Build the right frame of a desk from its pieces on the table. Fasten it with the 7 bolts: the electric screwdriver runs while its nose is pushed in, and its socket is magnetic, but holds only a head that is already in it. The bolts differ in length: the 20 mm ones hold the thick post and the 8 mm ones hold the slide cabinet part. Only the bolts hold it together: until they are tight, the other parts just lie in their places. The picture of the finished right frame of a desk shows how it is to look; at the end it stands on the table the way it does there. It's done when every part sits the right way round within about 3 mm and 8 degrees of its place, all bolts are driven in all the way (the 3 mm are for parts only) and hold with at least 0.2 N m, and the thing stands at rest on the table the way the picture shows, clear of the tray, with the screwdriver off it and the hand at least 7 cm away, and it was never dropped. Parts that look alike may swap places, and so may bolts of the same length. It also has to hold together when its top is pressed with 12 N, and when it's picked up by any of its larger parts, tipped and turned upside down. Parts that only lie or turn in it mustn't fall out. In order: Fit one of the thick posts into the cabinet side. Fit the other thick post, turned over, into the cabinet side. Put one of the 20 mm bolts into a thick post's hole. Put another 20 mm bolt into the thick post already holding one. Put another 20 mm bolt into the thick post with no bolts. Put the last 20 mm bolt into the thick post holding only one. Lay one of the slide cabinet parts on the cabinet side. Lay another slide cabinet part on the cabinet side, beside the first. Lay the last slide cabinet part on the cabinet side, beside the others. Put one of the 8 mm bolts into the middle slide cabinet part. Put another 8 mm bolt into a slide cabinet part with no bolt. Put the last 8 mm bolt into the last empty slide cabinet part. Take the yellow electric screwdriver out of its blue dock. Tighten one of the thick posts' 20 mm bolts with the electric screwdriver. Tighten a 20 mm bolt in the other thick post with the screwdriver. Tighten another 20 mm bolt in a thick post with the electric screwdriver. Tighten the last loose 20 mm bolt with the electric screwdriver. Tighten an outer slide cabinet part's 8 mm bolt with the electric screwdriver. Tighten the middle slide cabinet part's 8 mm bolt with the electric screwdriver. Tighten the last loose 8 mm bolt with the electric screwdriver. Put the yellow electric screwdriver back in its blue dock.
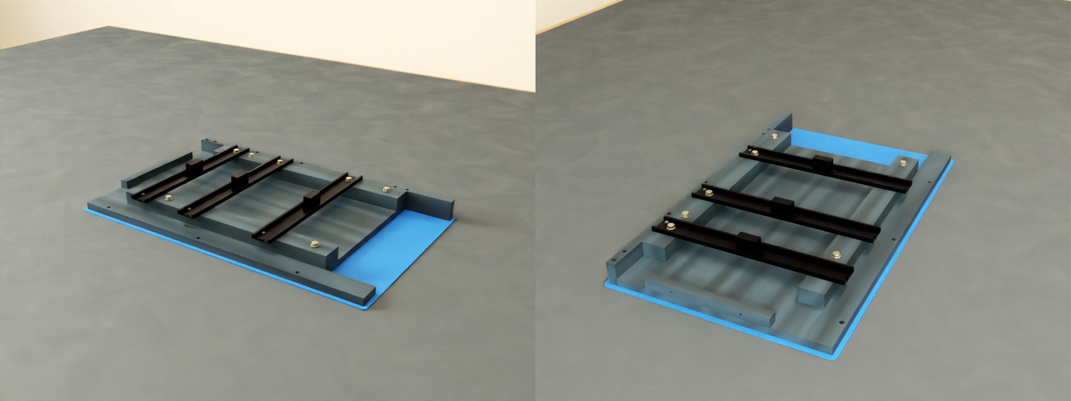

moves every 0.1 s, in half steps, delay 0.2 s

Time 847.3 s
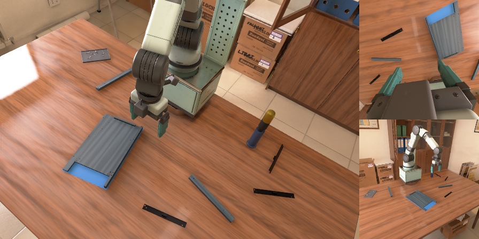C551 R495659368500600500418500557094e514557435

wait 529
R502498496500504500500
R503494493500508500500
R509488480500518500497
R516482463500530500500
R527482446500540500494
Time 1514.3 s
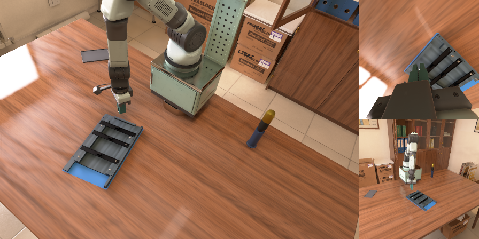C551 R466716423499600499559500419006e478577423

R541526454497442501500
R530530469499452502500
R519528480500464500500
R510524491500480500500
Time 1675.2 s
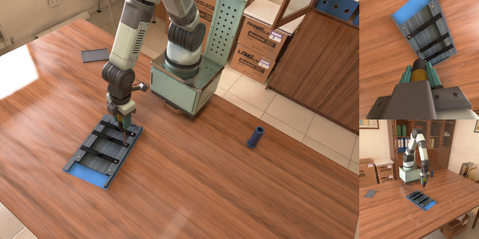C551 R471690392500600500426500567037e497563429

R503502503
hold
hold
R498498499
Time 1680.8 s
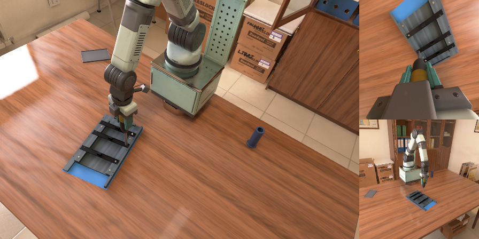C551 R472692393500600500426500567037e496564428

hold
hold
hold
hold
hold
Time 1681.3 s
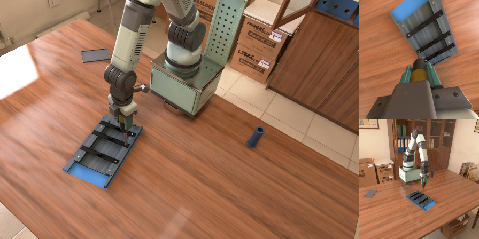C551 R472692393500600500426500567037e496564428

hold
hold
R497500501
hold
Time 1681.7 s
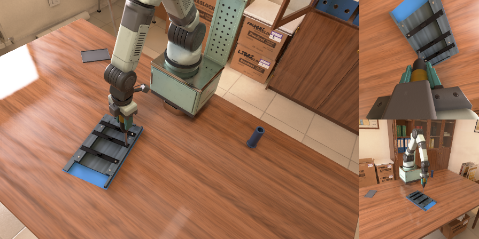C551 R472692393500600500426500567037e496564428

R496500500
R494500498
hold
hold
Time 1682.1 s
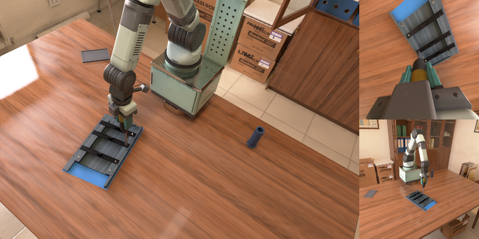C551 R471692393501600500426501567037e495564428

R501500498
hold
R503500499
R504500502
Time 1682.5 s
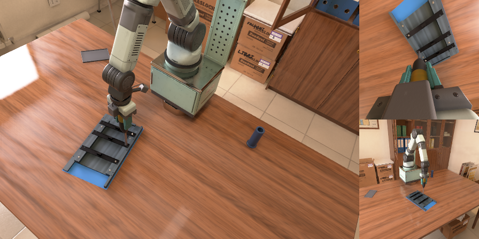C551 R471692392501600500426500567037e496564427

R503500503
R500500504
hold
R497500501
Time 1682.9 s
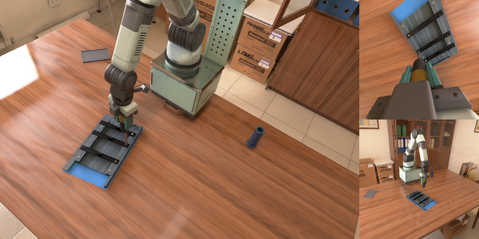C551 R472692393500600500426500567037e496564428

hold
R499500497
hold
hold
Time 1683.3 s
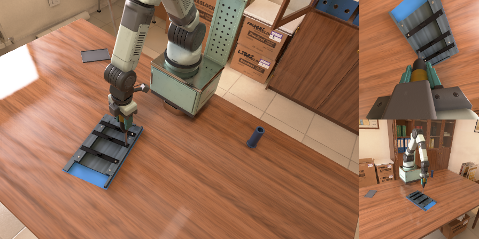C551 R472692393501600500426500567037e496564428

hold
hold
hold
hold
hold
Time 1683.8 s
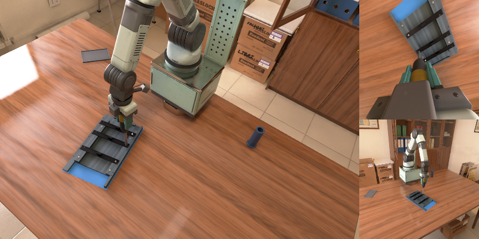C551 R472692393500600501426500567037e496564427

hold
hold
hold
R499502497
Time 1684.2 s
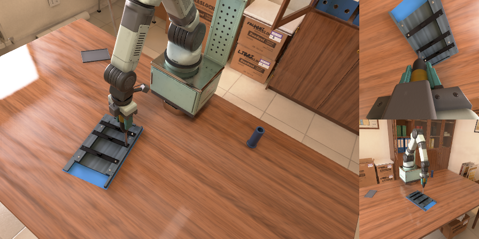C551 R472692393500600501426500567037e496564427

hold
R497500497
R498500495
hold
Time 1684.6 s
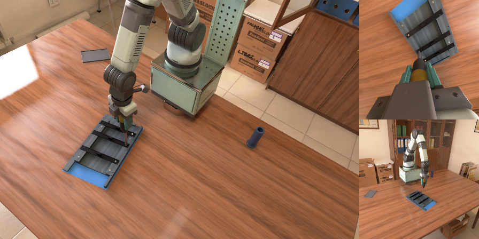C551 R472692393501600501426500567037e496564427

R499500497
R498500499
R497500501
R498500504
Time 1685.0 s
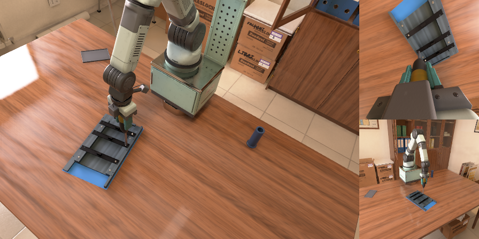C551 R471692393501600501426500567037e496565427

R500500504
R504500502
hold
R503500497
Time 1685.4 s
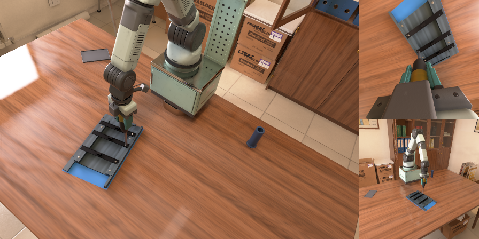C551 R472692393500600500426500567037e496564428

R500500496
R499500497
hold
hold
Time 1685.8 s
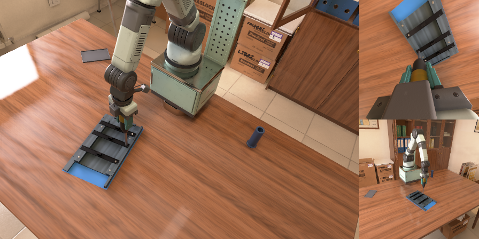C551 R472692393500600501426500567037e496564427

hold
hold
hold
hold
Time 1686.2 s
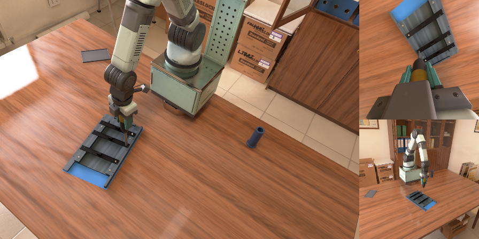C551 R472692393500600501426500567037e496564427

hold
hold
hold
hold
hold
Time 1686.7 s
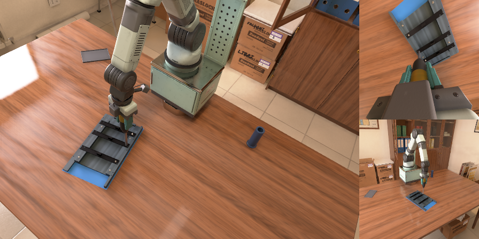C551 R472692393500600501426500567037e496564427

R498502499
R498504499
hold
R500504500
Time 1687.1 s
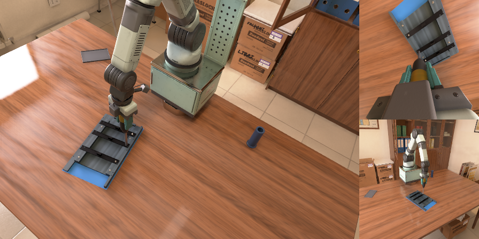C551 R472693393501600501426500567037e496564427

R500504500
R500506500
hold
hold
hold
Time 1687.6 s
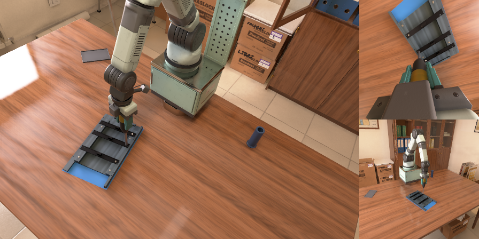C551 R472693393500600501426500567037e496565427

R500506500
hold
hold
hold
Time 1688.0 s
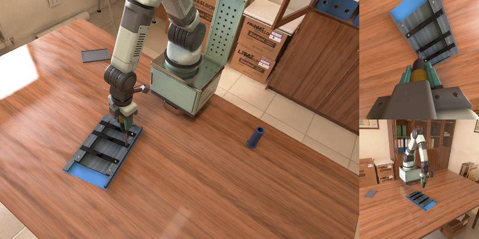C551 R472693393500600501426500567037e496565427

hold
hold
hold
hold
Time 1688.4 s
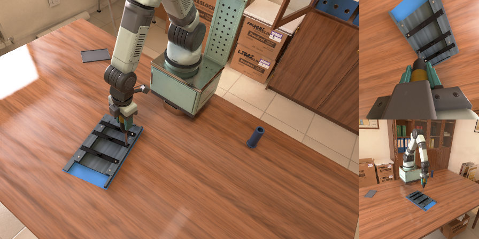C551 R472693393500600501426500567037e496565427

hold
hold
hold
hold
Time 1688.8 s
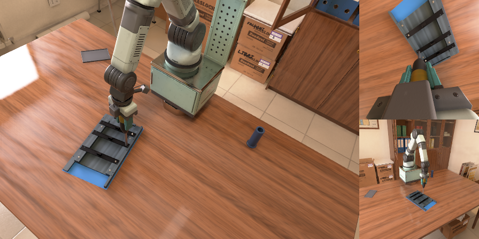C551 R472693393500600501426500567037e496565427

R500502500
R500498500
R500494500
R498490499
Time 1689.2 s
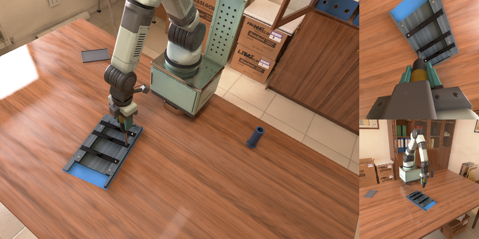C551 R472693393500600501426500567037e496564427

R495488496
R492486492
R491488492
R492490492
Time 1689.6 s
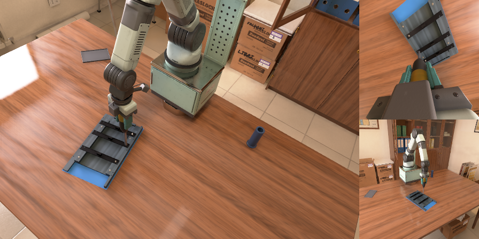C551 R471691392500600500426500567037e497564428

hold
hold
R500498500
hold
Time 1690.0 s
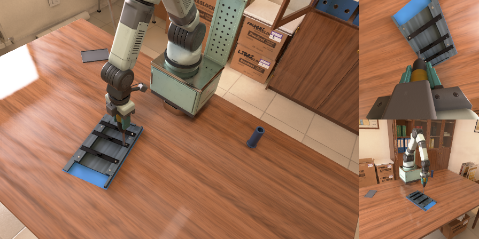C551 R470690391500600500426500567037e497564428

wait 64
R503498503
R506500507
R509502508
R511504509
R508504508
R505502504
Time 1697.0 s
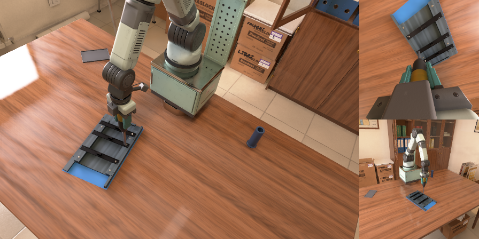C551 R471691392500600500426500567037e497563429

R502500501
hold
hold
hold
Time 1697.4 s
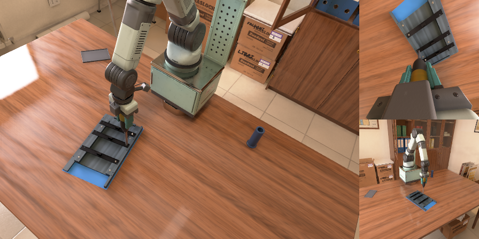C551 R472691393500600500426500567037e497563428

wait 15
R500500500
hold
R500500500
hold
R500500500
hold
R500500500
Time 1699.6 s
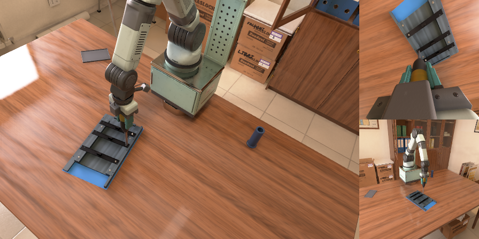C551 R472692393500600500426500567037e497564428

hold
R498500499
R496500498
hold
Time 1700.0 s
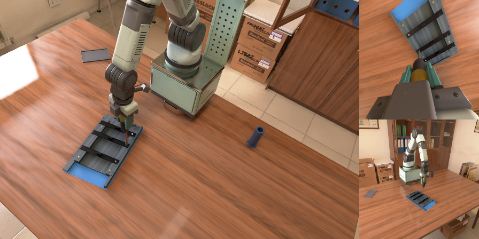C551 R472692393500600500426500567037e497564428

R496498498
R496500498
R494500498
hold
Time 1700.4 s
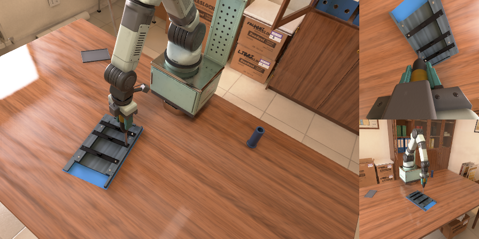C551 R472692393501600500426500567037e496564428

R496500498
hold
R497500501
R500500504
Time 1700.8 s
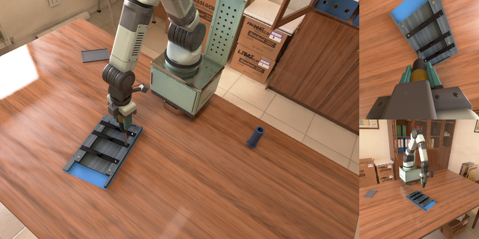C551 R471692392501600500426500567037e496564428

R502502505
R505502504
R506500501
R505500498
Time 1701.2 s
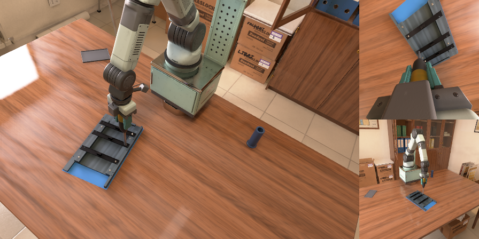C551 R471692393500600499426500567037e496564428

R502500496
R499500497
R498500499
hold
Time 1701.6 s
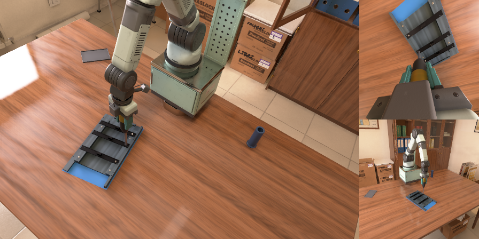C551 R472692393500600500426500567037e497564427

hold
R500498500
hold
hold
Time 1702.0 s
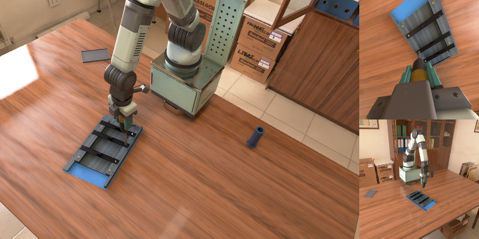C551 R472693393500600500426500567037e496564427

hold
hold
hold
hold
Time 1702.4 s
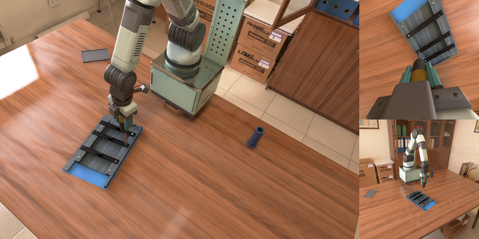C551 R472693393500600500426500567037e496564427

hold
hold
hold
R500502500
R500504500
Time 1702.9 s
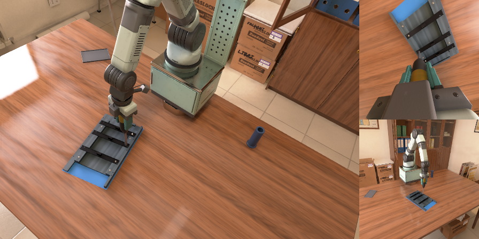C551 R472693393500600500426500567037e496564427

R500506500
R500506500
hold
R500506500
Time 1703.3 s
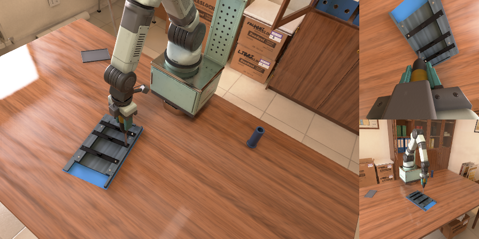C551 R471693393500600500426500567037e496565427

hold
hold
hold
R500506500
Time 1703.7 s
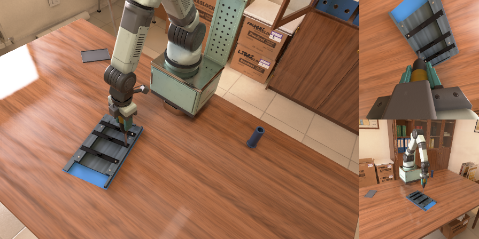C551 R471693393500600500426500567037e496565427

hold
hold
R502506501
hold
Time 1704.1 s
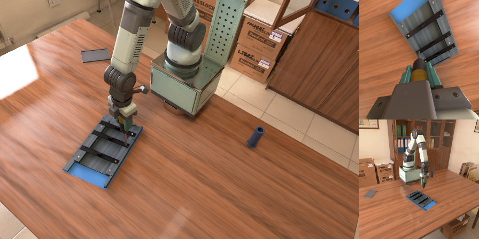C551 R471694393500600500426500567037e496565427

hold
R500506500
hold
hold
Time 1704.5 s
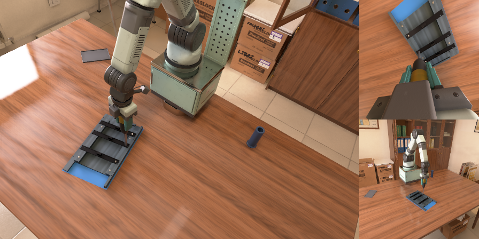C551 R471694393500600500426500567037e496565426

hold
R500506500
R499508502
hold
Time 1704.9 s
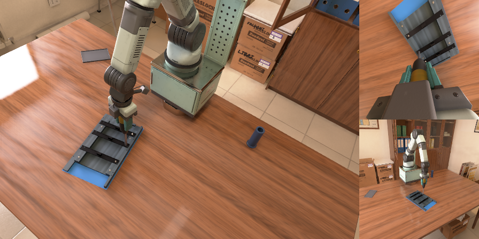C551 R471694393500600500426500567037e496565426

hold
hold
hold
hold
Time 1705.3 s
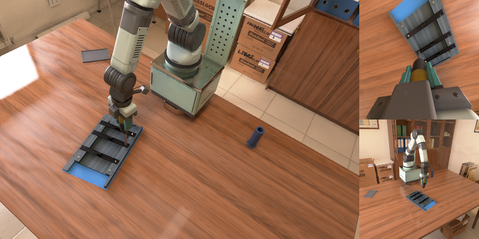C551 R471694393500600500426500567037e495565426

R500506500
hold
R500508500
hold
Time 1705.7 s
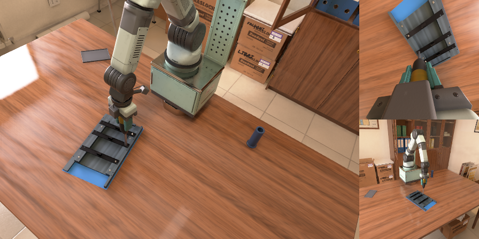C551 R471694393500600500426500567037e495565426

hold
hold
hold
hold
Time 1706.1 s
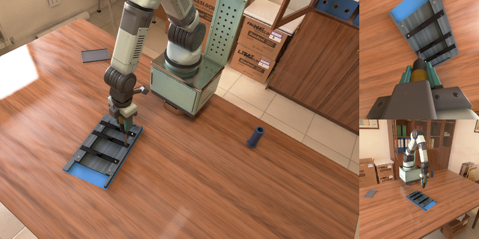C551 R471695393500600500426500567036e495565426

hold
hold
hold
hold
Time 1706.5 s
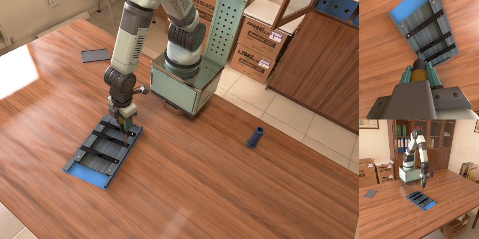C551 R471695393500600500426500567036e495565426

hold
hold
hold
hold
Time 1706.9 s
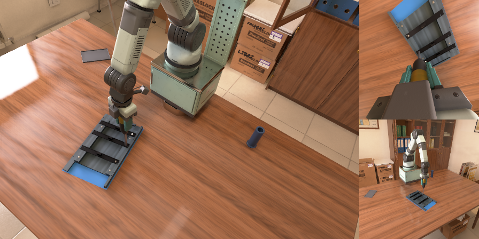C551 R471695393500600500426500567036e495565426

hold
hold
hold
hold
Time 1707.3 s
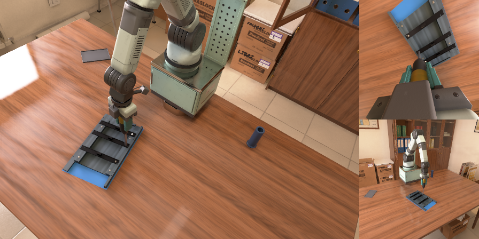C551 R471695393500600500426500567036e495565426

hold
hold
hold
hold
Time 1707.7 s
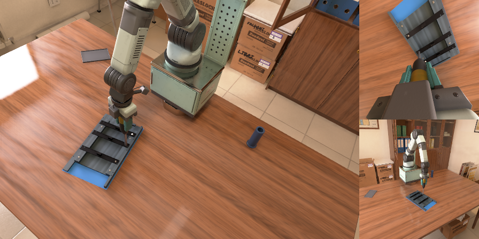C551 R471695393500600500426500567036e495565426

hold
hold
hold
hold
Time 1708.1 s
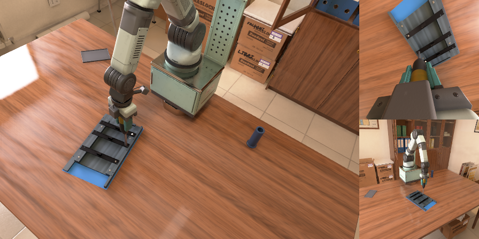C551 R471695393500600500426500567036e495565426

hold
hold
hold
hold
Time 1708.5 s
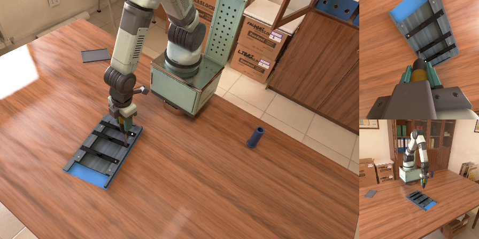C551 R471695393500600500426500567036e495565426

hold
hold
hold
hold
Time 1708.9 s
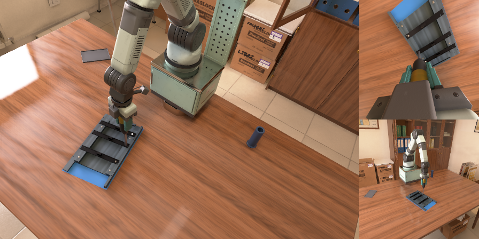C551 R471695393500600500426500567036e495565426

hold
hold
hold
hold
